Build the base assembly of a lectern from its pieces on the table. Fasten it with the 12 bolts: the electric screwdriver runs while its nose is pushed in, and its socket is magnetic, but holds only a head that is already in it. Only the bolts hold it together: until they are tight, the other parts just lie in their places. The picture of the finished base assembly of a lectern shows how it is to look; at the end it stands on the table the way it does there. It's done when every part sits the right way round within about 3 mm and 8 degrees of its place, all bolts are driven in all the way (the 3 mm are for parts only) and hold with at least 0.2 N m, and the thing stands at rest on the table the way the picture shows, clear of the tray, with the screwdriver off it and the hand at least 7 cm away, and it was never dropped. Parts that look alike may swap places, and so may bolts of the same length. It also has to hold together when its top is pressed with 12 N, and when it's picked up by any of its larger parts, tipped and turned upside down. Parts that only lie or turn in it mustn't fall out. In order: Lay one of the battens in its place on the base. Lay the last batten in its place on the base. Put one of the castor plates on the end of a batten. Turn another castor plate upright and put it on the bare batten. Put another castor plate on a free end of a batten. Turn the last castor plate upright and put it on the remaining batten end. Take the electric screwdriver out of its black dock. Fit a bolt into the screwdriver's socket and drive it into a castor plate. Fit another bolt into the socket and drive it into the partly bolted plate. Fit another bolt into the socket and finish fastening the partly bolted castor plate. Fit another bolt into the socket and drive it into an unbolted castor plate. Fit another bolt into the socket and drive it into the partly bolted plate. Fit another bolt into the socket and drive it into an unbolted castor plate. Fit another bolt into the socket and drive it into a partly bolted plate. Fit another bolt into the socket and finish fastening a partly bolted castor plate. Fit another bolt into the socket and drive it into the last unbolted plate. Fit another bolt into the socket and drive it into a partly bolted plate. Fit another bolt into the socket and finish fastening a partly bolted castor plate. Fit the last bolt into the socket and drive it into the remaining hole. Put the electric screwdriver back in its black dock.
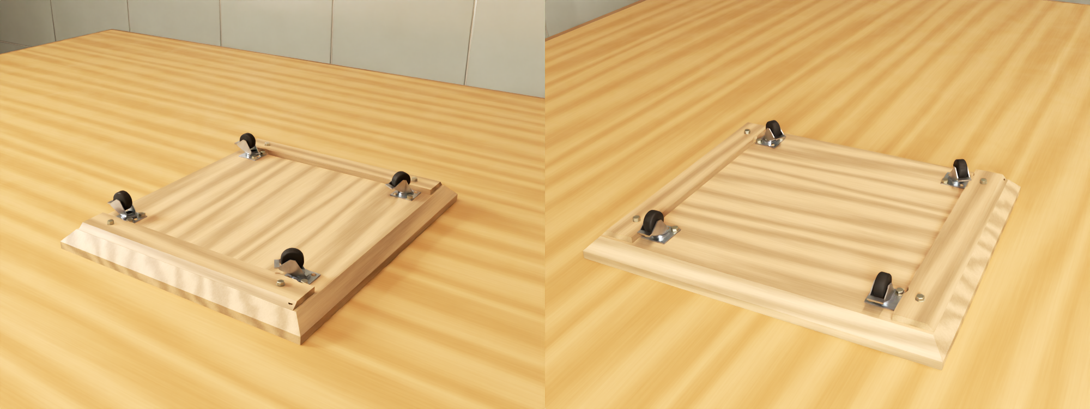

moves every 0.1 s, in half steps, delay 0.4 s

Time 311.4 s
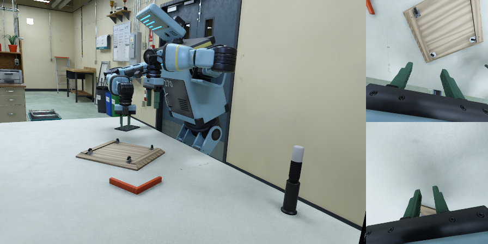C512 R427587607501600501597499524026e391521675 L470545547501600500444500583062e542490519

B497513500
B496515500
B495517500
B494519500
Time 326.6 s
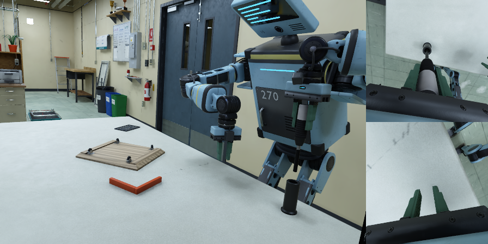C512 R548585502501600501597499522039e512519569 L591537440501600500444500583031e664487414

R498504538500570500500
R498510540500574500500
R498508540500574500500
R498508540500574500500
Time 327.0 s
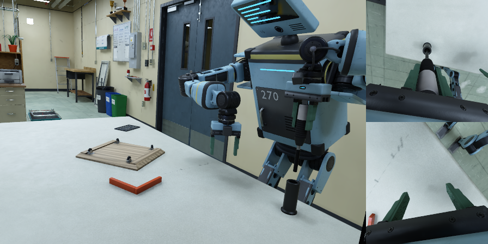C512 R548581507501600500600499492090e510520575 L591537440501600500444500583031e664487414

R496506540502574500500
R497506542502574500500
R497506542500574500500
R499508542500572500500
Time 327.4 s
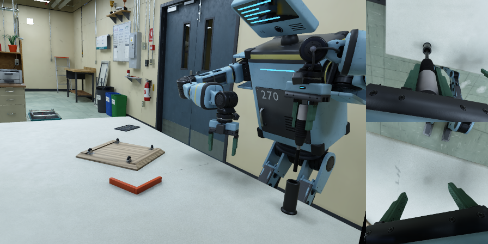C512 R547583515501600499580499440090e509524584 L591537440501600500444500583031e664487414

R500506538500572502500
R498506540502574502500
R499508542502574500500
R498508538500566500500
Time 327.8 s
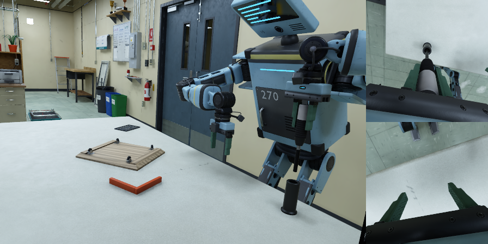C512 R546584524501600499536499407090e509528594 L591537440501600500444500583031e664487414

R498506532500554500500
R499502522500538500500
R501502514500524500500
R500502506500512500500
